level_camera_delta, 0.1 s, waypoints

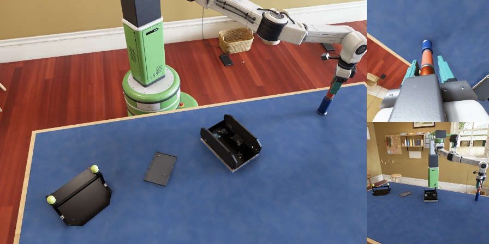R 675 894 988, 0 100 0, -38 0 -92, 50. Base. Camera 1819, 0 75 66, 100 0 0

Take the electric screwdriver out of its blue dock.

R501501500500499500500 B500500500
